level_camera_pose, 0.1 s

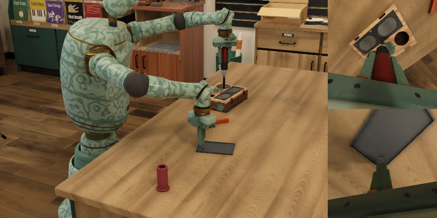R 121 813 1646, -4 100 -3, 65 0 -76, 0. L 274 627 2156, 0 100 0, -100 0 -6, 31. Base. Camera 855, -1 38 93, 100 3 0
R530703662496600497565500424000 L569657789500600500400500494031 B500500500

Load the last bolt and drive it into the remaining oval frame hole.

R532705663499600499566500425000 L568657790500600500400500494018
